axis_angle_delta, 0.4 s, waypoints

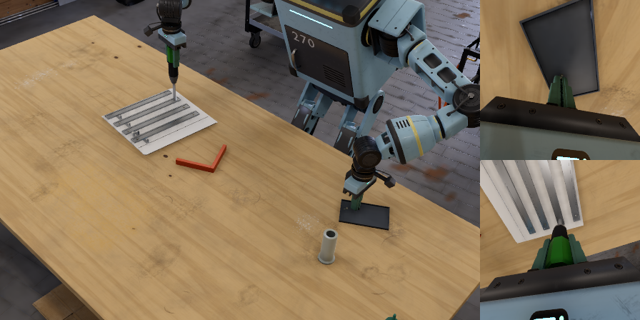R 382 -414 937, 1 0 -100, -17 -98 0, 33. L 375 399 775, 0 0 -100, 100 2 0, 2. Base. Camera 1605 1013 2036, -58 -51 -64, -68 73 3

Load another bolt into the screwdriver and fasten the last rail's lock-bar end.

right position: 0.0 -0.1 0.2; rotation: 0.67 0.32 -0.66 0.6; gripper: 0.0
left position: 0.0 -0.1 1.1; rotation: -0.10 0.98 -0.16 0.4; gripper: 0.0
base: 0.0 0.0 0.0
